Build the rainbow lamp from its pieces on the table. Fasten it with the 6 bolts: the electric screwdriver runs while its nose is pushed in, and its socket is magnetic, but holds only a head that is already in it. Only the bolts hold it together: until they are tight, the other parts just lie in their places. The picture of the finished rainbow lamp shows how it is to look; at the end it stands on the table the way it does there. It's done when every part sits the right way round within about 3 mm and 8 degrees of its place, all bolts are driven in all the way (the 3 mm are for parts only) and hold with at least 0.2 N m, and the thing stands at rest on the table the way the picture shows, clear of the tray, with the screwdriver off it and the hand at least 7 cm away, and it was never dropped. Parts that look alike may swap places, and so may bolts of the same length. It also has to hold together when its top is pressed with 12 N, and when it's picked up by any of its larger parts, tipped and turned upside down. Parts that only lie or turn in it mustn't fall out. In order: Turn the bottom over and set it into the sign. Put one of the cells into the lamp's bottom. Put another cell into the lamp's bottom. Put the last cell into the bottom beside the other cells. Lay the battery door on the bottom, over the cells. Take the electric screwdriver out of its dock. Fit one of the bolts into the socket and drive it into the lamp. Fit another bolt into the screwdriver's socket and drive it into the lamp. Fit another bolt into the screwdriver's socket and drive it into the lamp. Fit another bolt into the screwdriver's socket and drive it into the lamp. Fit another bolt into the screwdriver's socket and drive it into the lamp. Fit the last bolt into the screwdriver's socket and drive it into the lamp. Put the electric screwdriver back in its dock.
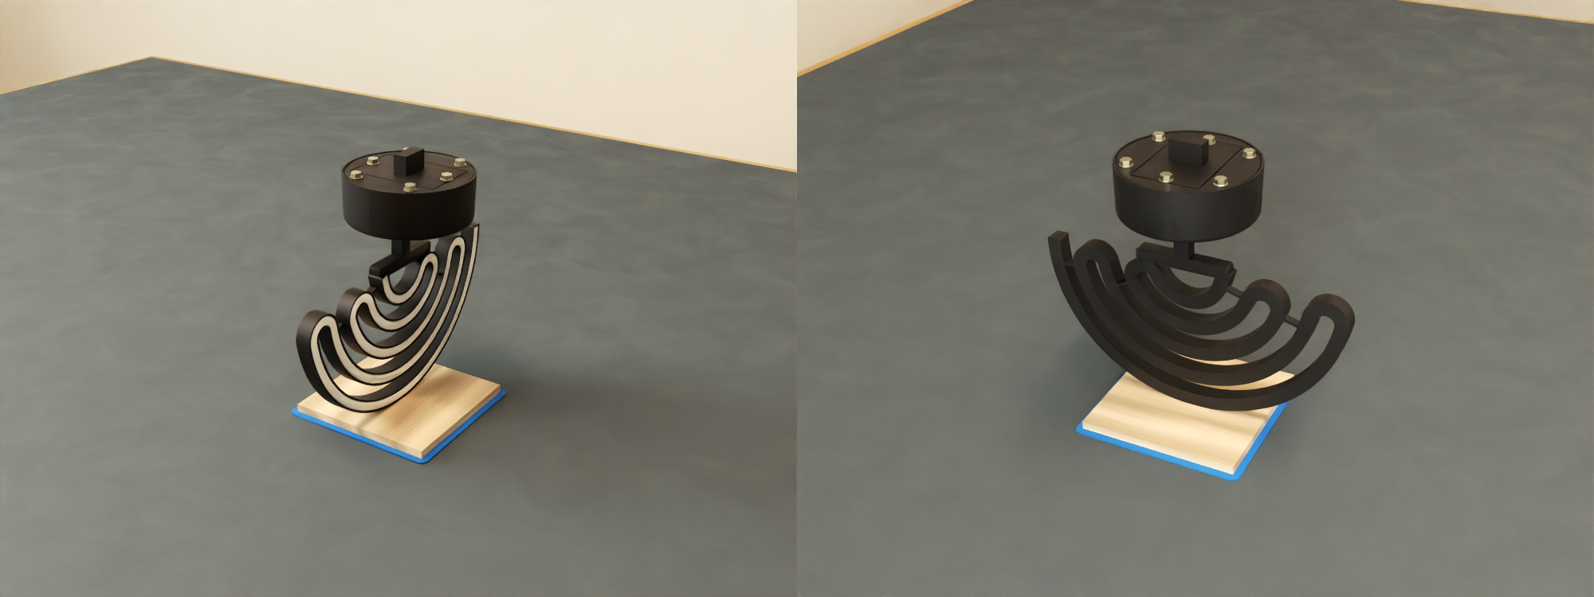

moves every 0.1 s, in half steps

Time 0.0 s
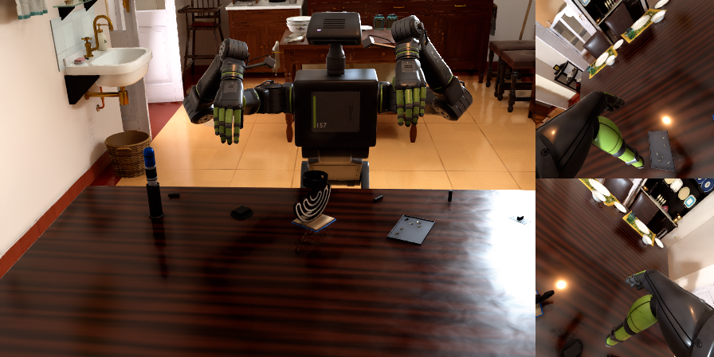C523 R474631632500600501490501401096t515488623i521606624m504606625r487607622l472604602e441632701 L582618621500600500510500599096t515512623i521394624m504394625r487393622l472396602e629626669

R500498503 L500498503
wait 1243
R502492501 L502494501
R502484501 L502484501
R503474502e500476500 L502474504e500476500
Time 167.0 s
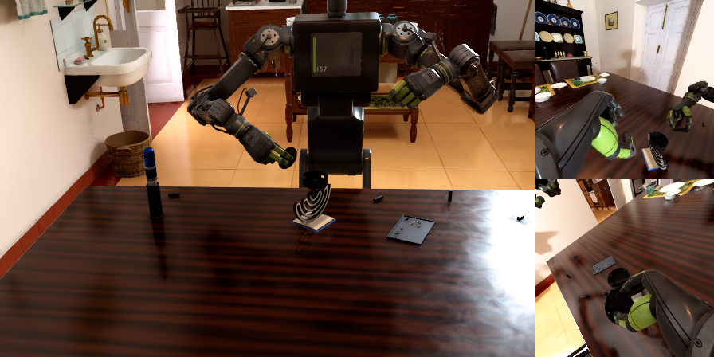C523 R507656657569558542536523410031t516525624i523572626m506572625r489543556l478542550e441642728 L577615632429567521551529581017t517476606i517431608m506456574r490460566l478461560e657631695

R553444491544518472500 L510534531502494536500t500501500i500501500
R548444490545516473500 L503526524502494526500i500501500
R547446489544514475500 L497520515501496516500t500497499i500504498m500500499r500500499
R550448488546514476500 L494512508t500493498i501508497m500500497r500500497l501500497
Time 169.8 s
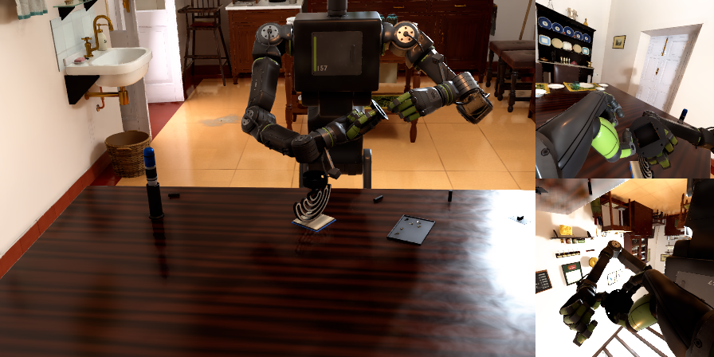C523 R570626646576436491542538583031t516525624i523572626m506572625r489543556l478542550e486646697 L577622637416551518541538583015t517474607i517432607m506456574r490460566l478461560e658642707

R499500502
hold
hold
R498496503
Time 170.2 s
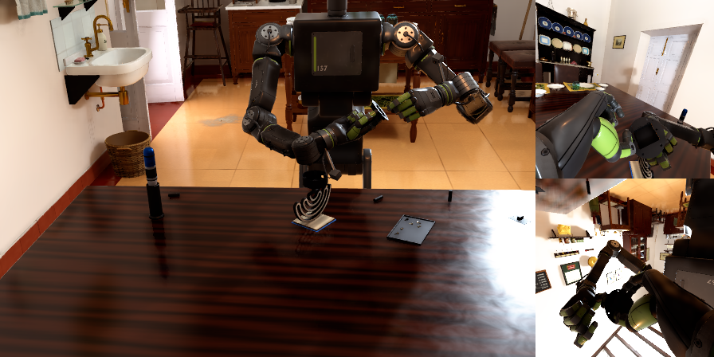C523 R570626646576436491541538583031t516525624i523572626m506572625r489543556l478542550e487646697 L577622637416551518541538583015t517474607i517432607m506456574r490460566l478461560e658642707

hold
hold
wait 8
Rm500496500
hold
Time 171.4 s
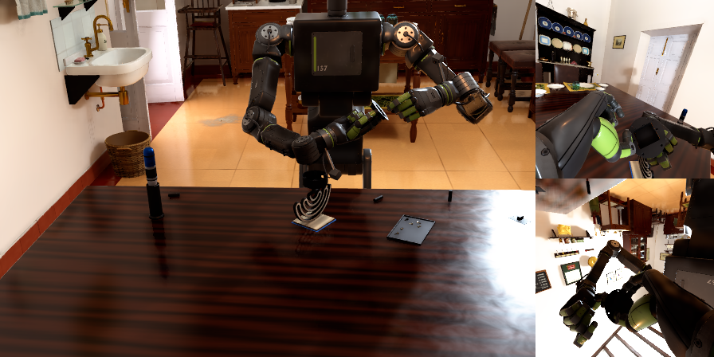C523 R570626646576436491541538583031t516525624i523572626m506572625r489543556l478542550e487646697 L577622637416551518541538583015t517474607i517432607m506456574r490460566l478461560e658642707

Rm500496499
Rt500509498
hold
hold
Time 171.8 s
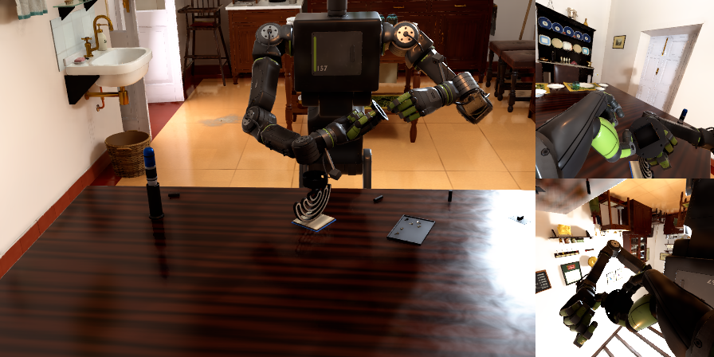C523 R570626646576436491541538583031t515525624i523572626m506572626r489543556l478542550e487646697 L577622637416551518541538583015t517474607i517432607m506456574r490460566l478461560e658642707

hold
hold
hold
hold
hold
hold
Rt501509498
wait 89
Rt502509498
hold
Rt501509498
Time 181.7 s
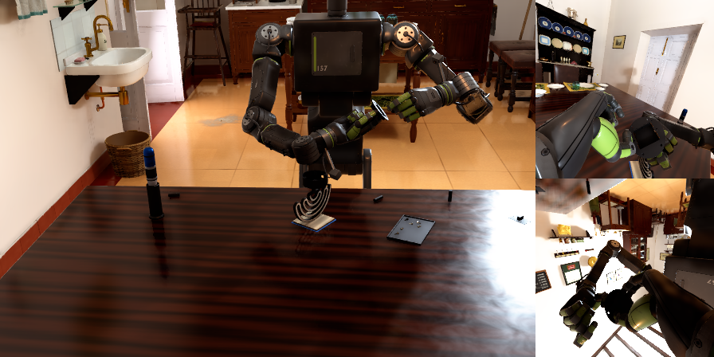C523 R570626646576436491541538583031t516525624i523572626m506572625r489543556l478542550e487646697 L577622637416551518541538583015t517474607i517432607m506456574r490460566l478461560e658642707

hold
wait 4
Rt500509498
hold
hold
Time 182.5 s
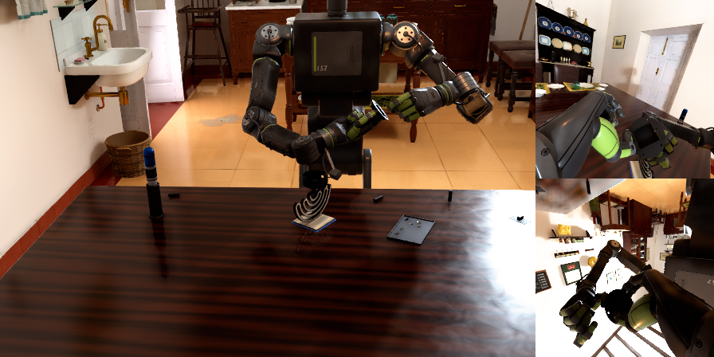C523 R570626646576436491541538583031t516525624i523572626m506572625r489543556l478542550e487646697 L577622637416551518541538583015t517474607i517432607m506456574r490460566l478461560e658642707

hold
hold
hold
hold
hold
Rt500509498
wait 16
R494498501496504499500
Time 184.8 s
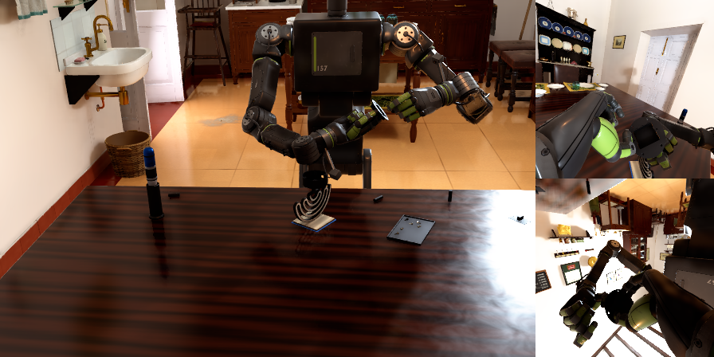C523 R570626646576436491542538582031t516526624i523572626m506572625r489543556l478542550e487646697 L577622637416551518541538583015t517474607i517432607m506456574r490460566l478461560e658642707

R490498498487510501500
R483498496479518502500
R479496492472524502500 L496498502500498500500
R474498492466528503500 L494498501503496500500
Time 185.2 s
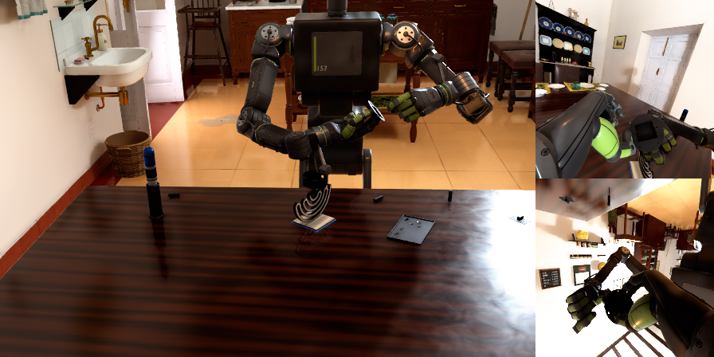C523 R566626644576435491552552567031t516526624i523572626m506572625r489543556l478542550e482647699 L576622637416551517540537584015t517474607i517432607m506456574r490460566l478461560e658642708

R472498491462532505500 L490498500508494499500
R469496488461534504500 L485498497511490498500
R469496488459534503500 L480498493517484497500
R472498488458534505500 L475498490522480496500
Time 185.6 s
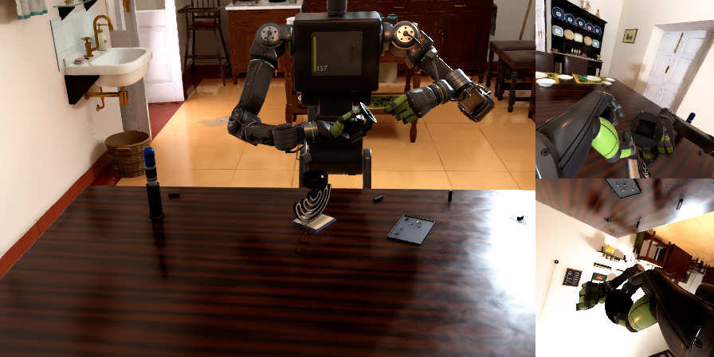C523 R560626641576436492563570532031t516526624i523572626m506572625r489543556l478542550e474650705 L573622635415551515532527591015t517474607i517432607m506456574r490460566l478461560e659640706

R472498488459534506500t500509498 L471500489528476495500
R470498487461534504500 L466500489531474495500
R469498488461534504500 L463500487533472494500
R469496488459536503500 L463498484536470494500
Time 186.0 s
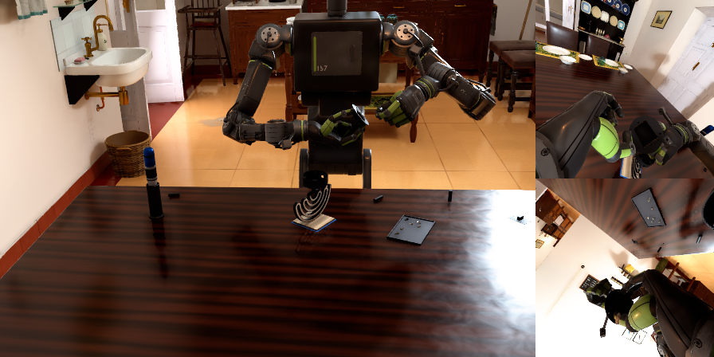C523 R554626637576436492563577492031t515526624i523572626m506572625r489543556l478542550e470653711 L566623632415551510513502599015t517474607i517432607m506456574r490460566l478461560e658636700

R472496488459536503500 L463498484536468494500
R472498488459534503500 L461500485535468492500
R470498487461534504500 L461500485533470494500
R472498488461534504500i500495499 L461502485533472494500
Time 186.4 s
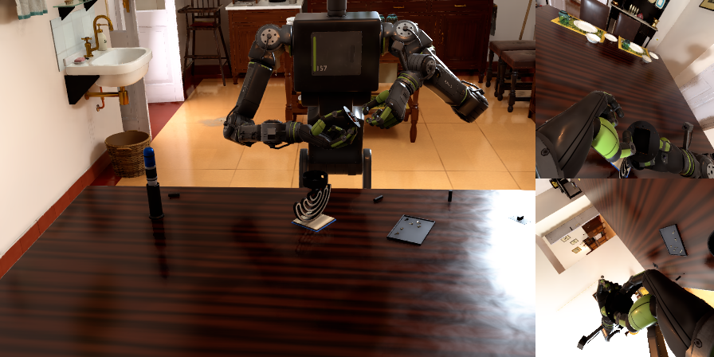C523 R547626634576436492553570452031t515526624i523572626m506572625r489543556l478542550e469658719 L558623627415553505490476596015t517474607i517432607m506456574r490460566l478461560e648634690

R471496489459534503500 L464506489528476495500
R471498489459534503500 L467508492522480496500
R474498489461534504500 L472508498514486498500
R476498488466532503500 L478508500508492499500
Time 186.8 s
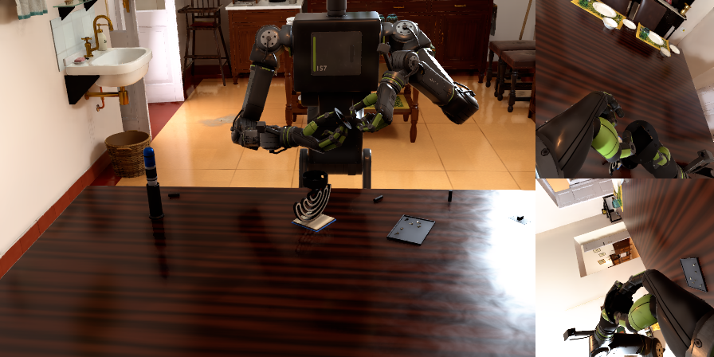C523 R541625631576436492535552422031t515526624i524572626m506572625r489543556l478542550e475663726 L551626626416555501477462590015t517474607i517432607m506456574r490460566l478461560e639633683

R481498492472526502500e530516516 L487506501
R486498495477520501500e518510510 L493504503
R490498498484514501500
R493498500492506501500e504502501
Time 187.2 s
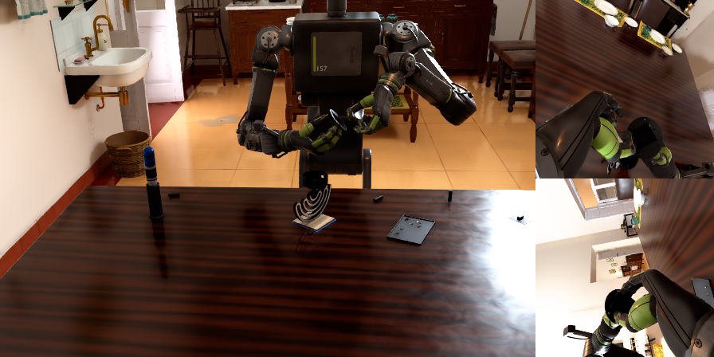C523 R538626630576436491523539411031t515526624i524572626m506572625r489543556l478542550e480666729 L549627625417555501476461589015t517474607i517432607m506456574r490460566l478461560e637634682

R497498500496502499500
R499498502t501509498
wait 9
Ri499495499
hold
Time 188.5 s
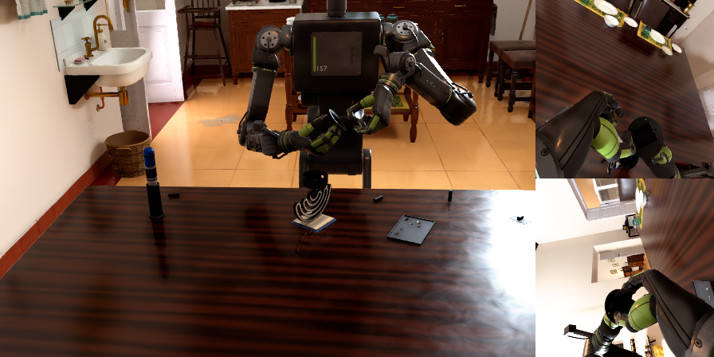C523 R538625629576435491523538410031t515526624i523572626m506572625r489543556l478542550e480666729 L549627625417555501476461589015t517474607i517432607m506456574r490460566l478461560e637634682

hold
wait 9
Rt502509498
hold
hold
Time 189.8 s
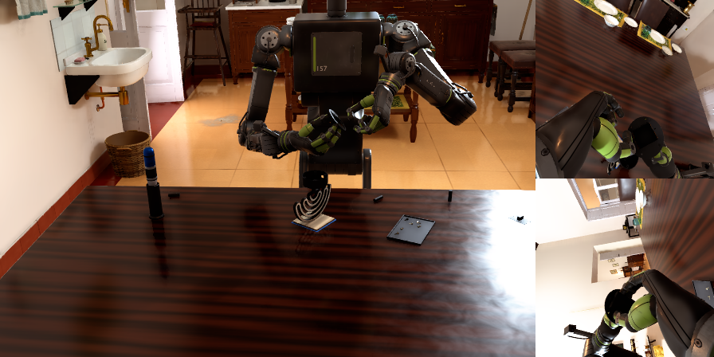C523 R538625629576435491523538410031t516525624i523572626m506572625r489543556l478542550e480666729 L549627625417555501476461589015t517474607i517432607m506456574r490460566l478461560e637634682

Rt500509498
hold
hold
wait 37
Rt500509498
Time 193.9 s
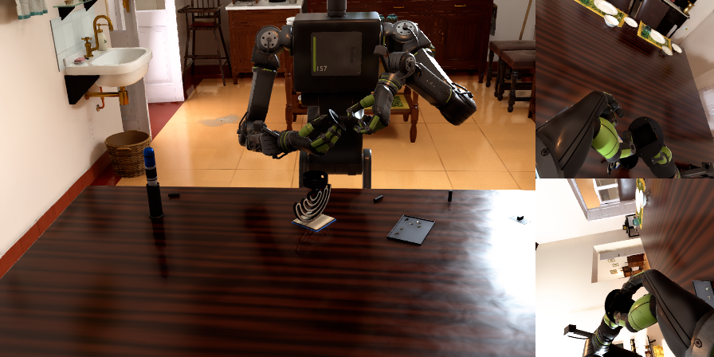C523 R538625629576435491523538410031t516526624i523572626m506572625r489543556l478542550e480666729 L549627625417555501476461589015t517474607i517432607m506456574r490460566l478461560e637634682

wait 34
Rt501509498
hold
hold
hold
hold
hold
hold
hold
hold
hold
hold
hold
hold
hold
hold
hold
hold
hold
hold
hold
hold
hold
L499498502
L491496499
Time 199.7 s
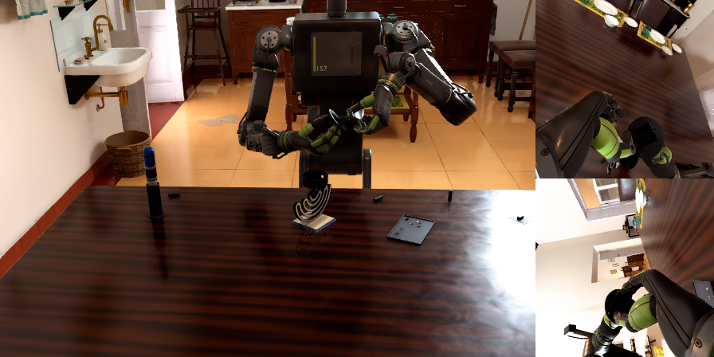C523 R538625629576435491523538410031t516526624i523572626m506572625r489543556l478542550e480666729 L549627625417555501476461589015t517474607i517432607m506456574r490460566l478461560e637634682

Ri500495499 L481494496499500502500
L475496494
L473498493498500503500
L476500496
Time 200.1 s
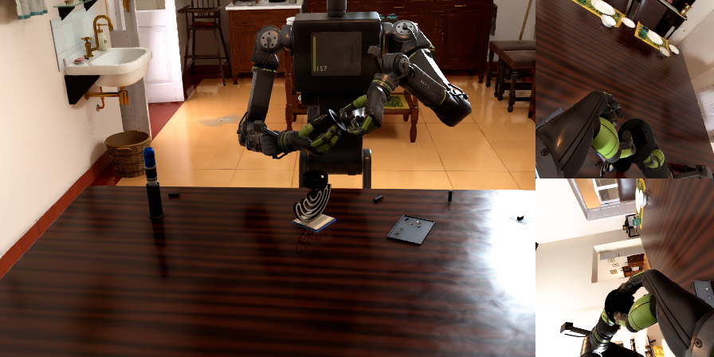C523 R538626629576435491523538410031t516526624i523572626m506572625r489543556l478542550e480666729 L544626623416553501477462590015t517474607i517432607m506456574r490460566l478461560e633634680

L482504502
L488504504
L492504504
hold
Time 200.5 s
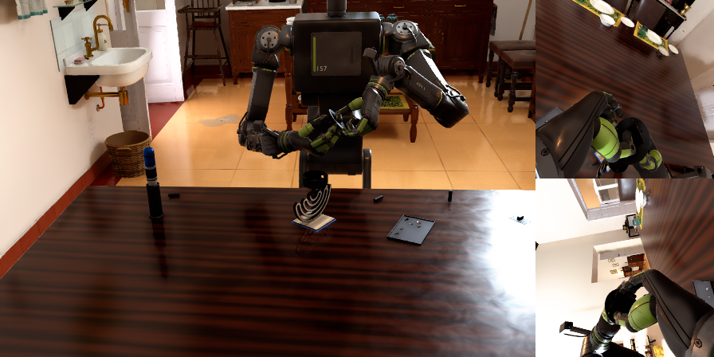C523 R538625629576435491523538410031t516526624i523572626m506572625r489543556l478542550e480666729 L541628624415553501477462590015t517474607i517432607m506456574r490460566l478461560e631635680

hold
Lt501496500i500503500
Lt500498499i500502499r500500499l501500499
Lt500497499i500503499m500500497r500500497l501500497
Lt500498499
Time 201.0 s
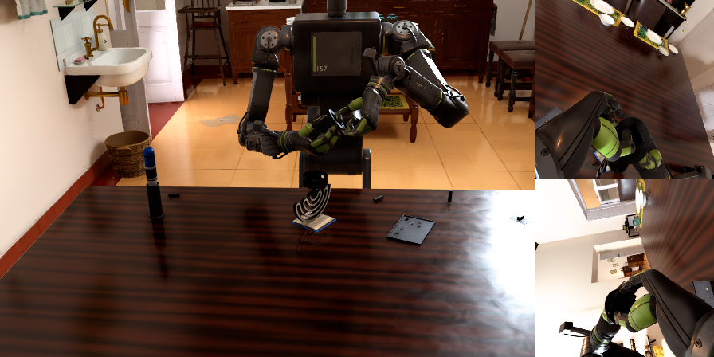C523 R538626629576435491523538410031t516526624i523572626m506572625r489543556l478542550e480666729 L541628624415553501477462590012t517472606i517434607m506456573r490460565l479461559e631635680

Li500502500m500500497r500500497
Lt500498500m500500497r500500497l500500498
L499498502m500500497l500500498
Lt500498500i500502500m500500497r500499498l500499498
Lm500500497r500499498l500499498
Lt501498500i500502500
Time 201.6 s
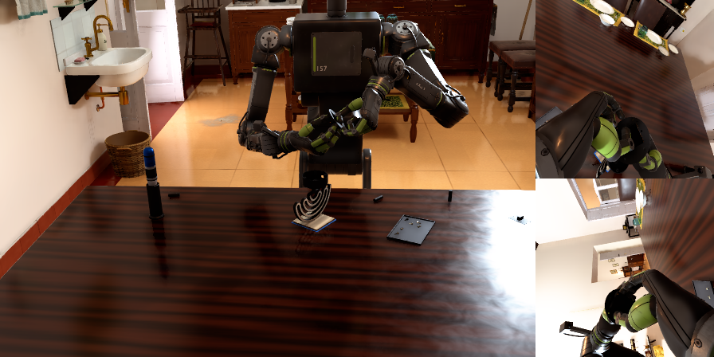C523 R538625629576435491523538410031t516526624i523572626m506572625r489543556l478542550e480666729 L541628624415553501477462590006t517468606i518437607m506456567r490459560l479460554e631635680

Lr500499499
Li500502500
Lt500498499
Li500502499r499499499
Lt500497499i500502499
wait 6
Rt501507498i499496499m500497499
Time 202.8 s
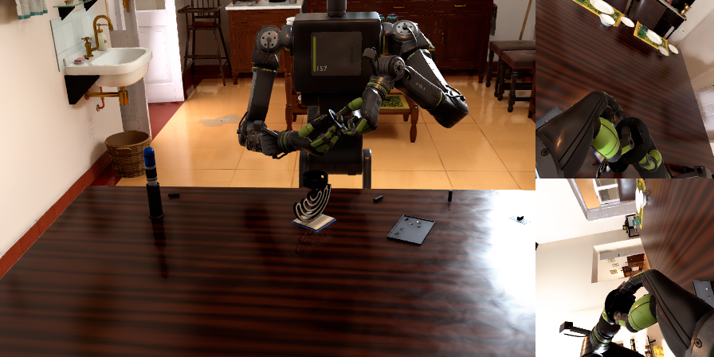C523 R538626629576435491523538410031t516526624i524572626m506572625r489543556l478542550e480666729 L541628624415553501477462590005t518467606i518438607m506456566r490458559l478460554e631635680

Rt500502500i500499500m500499500
Rt500499500i500501500m500501500 Li500502500
Rt500497500i500503500m500503500
Rt500495500i500505500m500505500
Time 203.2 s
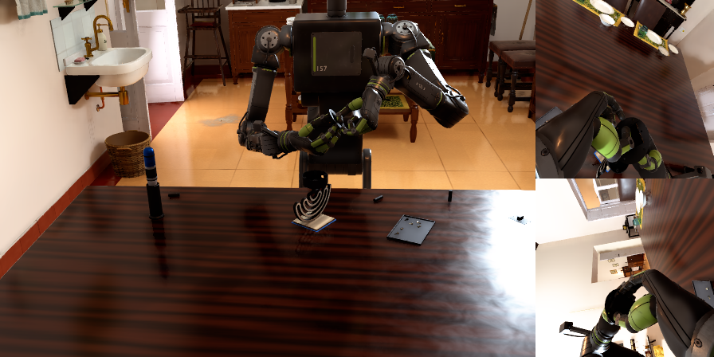C523 R538626629576435491523538410036t515523624i523574626m506574625r489543556l478542550e480666729 L541628624415553501477462590005t518467606i518438607m506456566r490458559l478460554e631635680

Rt500490500i500508500m500509500r500499504l500499504 Li500502499
Rt500492500i500506500m500509500l500499503
Ri500503500m500508500r500498507l501498506
Rr500499504l501499502 Lt500497499
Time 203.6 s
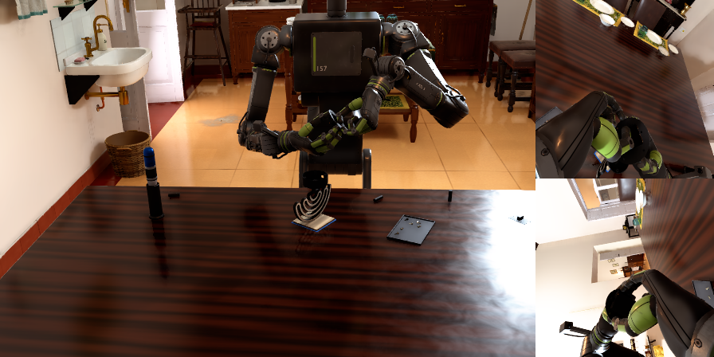C523 R538625629576435491523538410052t515515624i523580626m506584625r490541561l478540555e480666729 L541628624415553501477462590005t517467606i518438607m506456566r490458559l478460554e631635680

Ri500499500l501498503
Rm500501500r500500502l501499503
Rm500499500l500500504
Rr500500502l500500502
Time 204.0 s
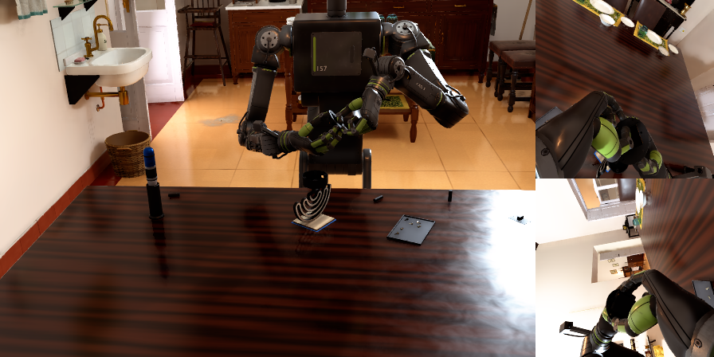C523 R538625629576435491523538410052t515514624i523580626m506584625r490541564l479539559e480666729 L541628624415553501477462590004t517467606i518439607m506456566r490458559l478460554e631635680

R498500503m500498500r500500502l500500501
R493502503m500498500
R483510503m500496500
R475518504m500497500
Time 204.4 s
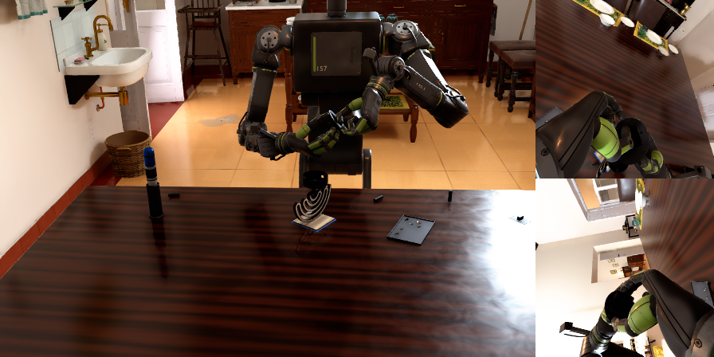C523 R535628630576435491523538410050t515514624i523580626m506581625r490540566l479539559e480666729 L541628624415553501477462590004t517467606i518439607m506456566r490458559l478460554e631635680

R477518506
R484512506
R492506504
hold
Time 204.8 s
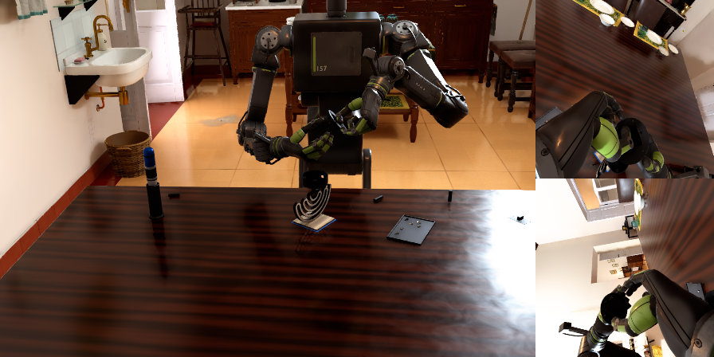C523 R532630630576435491523538411050t515514624i523580626m506580625r490540566l479539559e480667731 L541628624415553501477462590004t517467606i518439607m506456566r490458559l478460554e631635680

Lt501497498i500502500
hold
hold
hold
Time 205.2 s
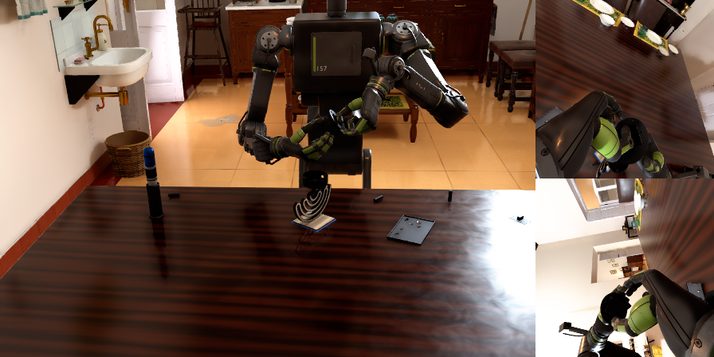C523 R532630630576435491523538411050t515514624i523580626m506580625r490540566l479539559e480667731 L541628624415553501477462590004t517467606i518438608m506456566r490458559l478460554e631635680

hold
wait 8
Lt501498499
hold
hold
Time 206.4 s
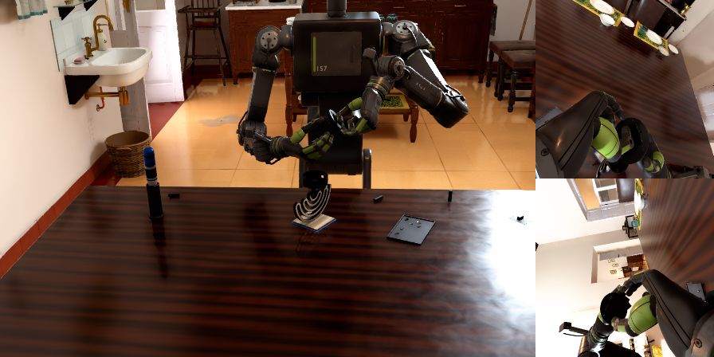C523 R532630630576435491523538410050t515514624i523580626m506580625r490540566l479539559e480667731 L541628624415553501477462590004t518467606i518438608m506456566r490458559l478460554e631635680

hold
hold
Lt500498499i501503498
hold
hold
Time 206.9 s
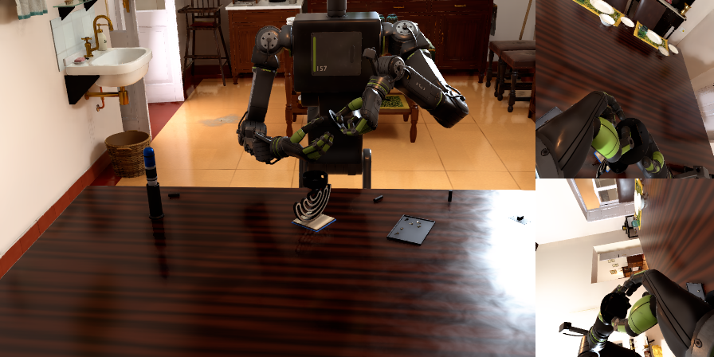C523 R532630630576435491523538410050t515514624i523580626m506580625r490540566l479539559e480667731 L541628624415553501477462590004t518467606i518439607m506456566r490458559l478460554e631635680

Lt500497499i500502499
hold
hold
hold
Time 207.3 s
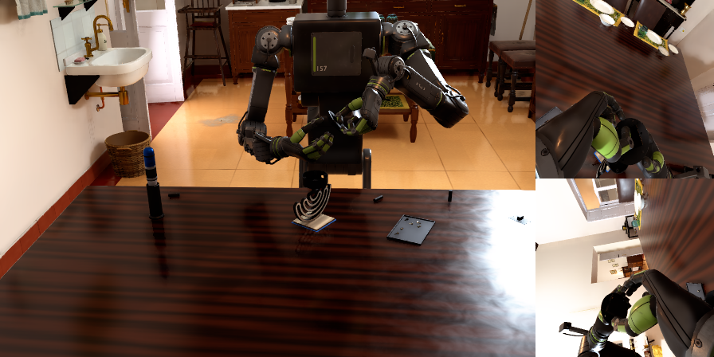C523 R532630630576435491523538410050t515514624i523580626m506580625r490540566l479539559e480667731 L541628624415553501477462590004t517467606i518439607m506456566r490458559l478460554e631635680

hold
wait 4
Li500502500
hold
Lt501497499
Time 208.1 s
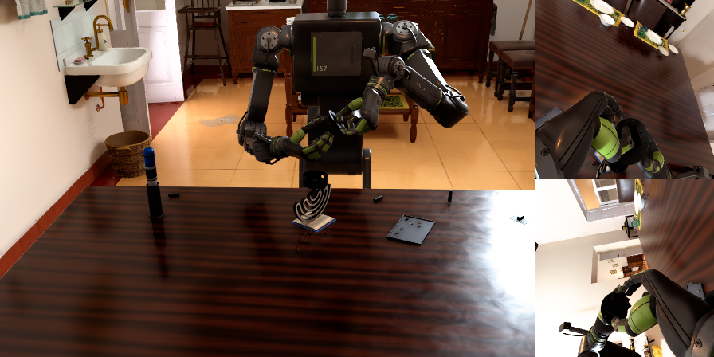C523 R532630630576435491523538410050t515514624i523580626m506580625r490540566l479539559e480667731 L541628624415553501477462590004t517467606i518439608m506456566r490458559l478460554e631635680

hold
hold
hold
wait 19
Rt500497501i500504501m500495498
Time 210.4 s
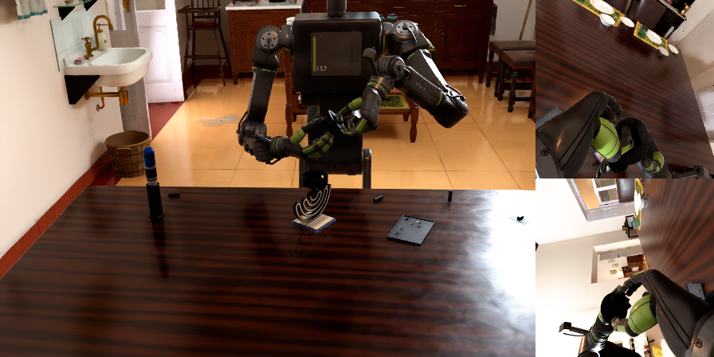C523 R532630630576435491523538410050t515514624i523580626m506579625r490540566l479539559e480667731 L541628624415553501477462590004t517467606i518439608m506456566r490458559l478460554e631635680

Rt499489501i497512501m499482489
Rt500480500i495521499m499470471
Rt500478498i494521497m500470458
Rt500483498i494514497m501484464
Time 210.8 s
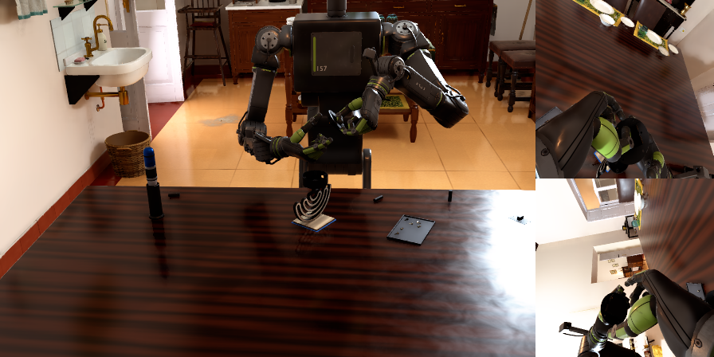C523 R532630630576435491523538410065t515493624i518602625m506546590r490540566l479539559e480667731 L541628624415553501477462590004t517467606i518439608m506456566r490458559l478460554e631635680

Rt500491498m501494478
hold
Rm500499496
hold
hold
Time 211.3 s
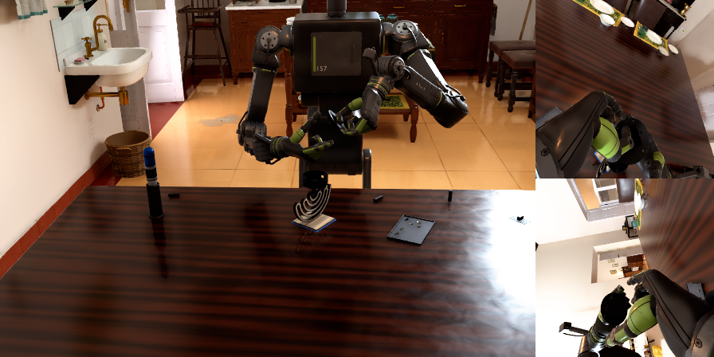C523 R532630630576435491523538410072t515488623i515605624m506544574r490540566l479539559e480667731 L541628624415553501477462590004t517467606i518439608m506456566r490458559l478460554e631635680

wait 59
Li500503499
hold
R488498506495500507500 L497504505498504496500
R473498515490500518500 L491512506490514490500
R455496522483498527500 L483520510483522483500
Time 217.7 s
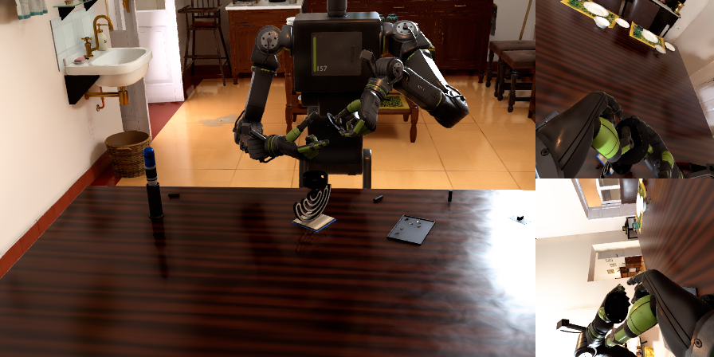C523 R528630632581442495519536409072t515488623i515605624m506544574r490540566l479539559e476666732 L540630624419558504482468593004t517467606i518439608m506456566r490458559l478460554e631635680

R445494527480498532500t500502501i500498501 L479526512480526479500
R434494532477498537500t500516501i500483499 L474530513477532477500
R429496536473494542500t500517500 L471534517472536473500
R428494537470492543500t500514498i500486496e431464508 L472538519471536472500
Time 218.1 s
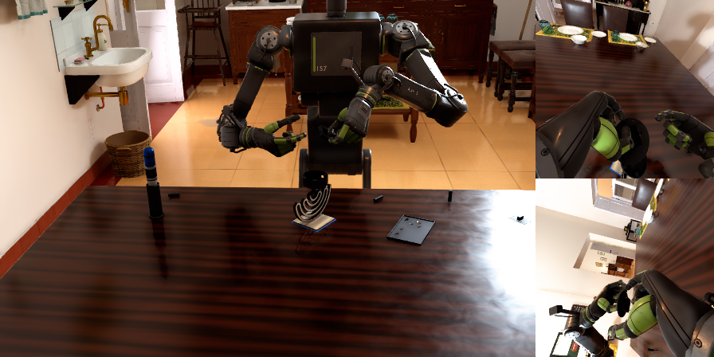C523 R514631640595469506513523404048t515503624i515589623m506544574r490540566l479539559e462661734 L535638628433574510502488599004t517467606i518439608m506456566r490458559l478460554e630634679

R425494538469492544500t500508493i501487483 L472538519473536472500
R425498541469490544500t501510486i501489485 L472538519473538472500
R427498542469488542500t501510485i500496491 L472538519472538473500
R428502540470486540500t500505491i500499497 L471538521472538473500
